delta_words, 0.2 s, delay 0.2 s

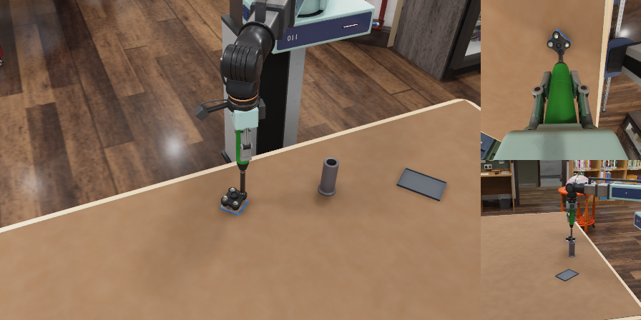R 8 702 843, 1 100 1, -23 0 97, 33. Base. Camera 879, 0 66 75, 100 0 0

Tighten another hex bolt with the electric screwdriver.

R down 2 tipaway 0 close 10
